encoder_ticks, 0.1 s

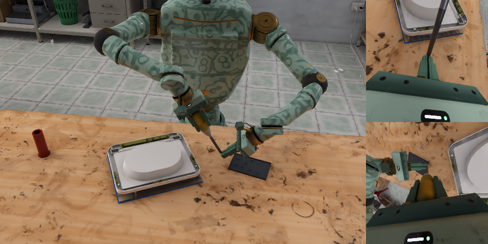R joints 109 21 -105 91 128 -59 63, 513 29 203, 0 50 -86, 26 -83 -49, 33. L joints 64 44 -70 90 123 -65 135, 512 115 75, 0 -72 -69, -100 0 0, 2. Torso joints 280. Base. Camera 1470 75 937, -79 -10 -60, -12 99 0
3285,2290,855,3087,3505,1375,2759,33,2776,2549,1248,3069,3446,1303,3588,2,280,0,0,2048

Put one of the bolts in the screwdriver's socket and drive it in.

3290,2292,853,3090,3507,1369,2764,0,2775,2550,1250,3070,3450,1304,3585,0,280,0,0,2048
